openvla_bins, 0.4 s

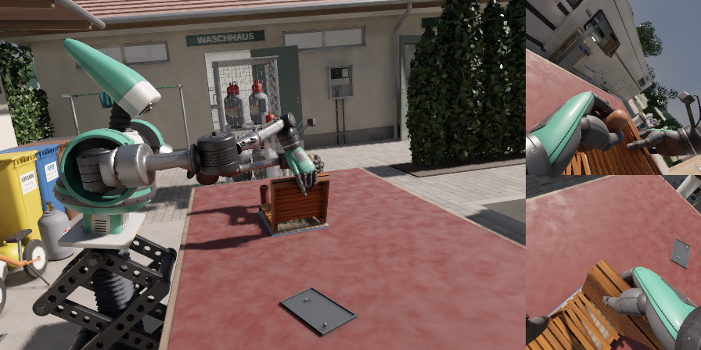R 143 32 1206, 6 76 65, 52 53 -66, 0, tips 25 46 124, 20 66 122, 4 52 127, -12 54 120, -28 103 103. L 176 -41 1328, -9 23 -97, -99 7 11, 21, tips 15 -26 125, 21 -63 126, 4 -63 125, -13 -65 122, -28 -68 110. Base. Camera 481, -9 -97 -22

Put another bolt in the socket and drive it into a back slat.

128 128 128 128 128 128 0 128 128 128 128 128 128 128 128 128 128 128 128 128 128 128 128 128 128 128 128 128 17 128 128 128 128 128 128 128 128 128 128 128 128 128 128 128 128 128 128
